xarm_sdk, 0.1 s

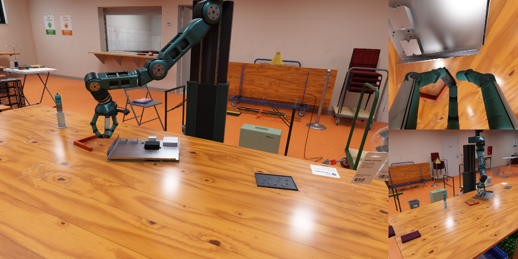R 340 -397 88, 12 -9 -99, 92 -37 14, 28, tips 0 -27 152, 13 8 148, -21 12 151. Base. Camera 1263 180 494, -93 -17 -34, -19 98 5
arm.set_servo_cartesian([340.4, -396.5, 88.0, 171.9, 2.3, 67.9])
arm.set_gripper_position(161)
arm.move_thumb(0.0, -26.5, 152.3)
arm.move_index(13.4, 7.7, 148.4)
arm.move_middle(-21.5, 12.4, 151.3)
base.move(0.0, 0.0, 0.0)

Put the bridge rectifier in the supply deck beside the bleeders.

arm.set_servo_cartesian([339.2, -410.2, 88.0, 169.0, 1.1, 49.8])
arm.set_gripper_position(74)
arm.move_thumb(0.0, -17.8, 149.2)
arm.move_index(14.0, 8.2, 148.6)
arm.move_middle(-10.7, 7.5, 147.3)
